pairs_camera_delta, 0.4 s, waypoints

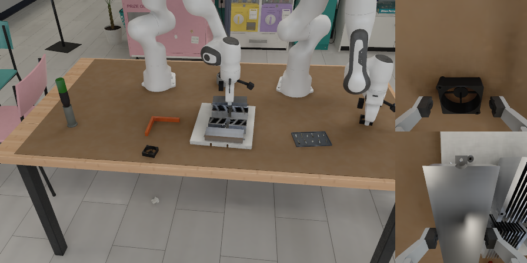R 151 -156 1685, 4 81 59, -10 59 -80, 59. L 757 -66 1612, 3 81 58, -36 55 -75, 76. Camera 939, -3 -81 -59

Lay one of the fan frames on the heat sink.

R: position x=+0 y=+10 z=+8 rotation rx=-0.1 ry=+0.0 rz=-0.2 grip=-10 | L: position x=+0 y=+4 z=+2 rotation rx=+0.0 ry=-0.1 rz=+0.0 grip=-25
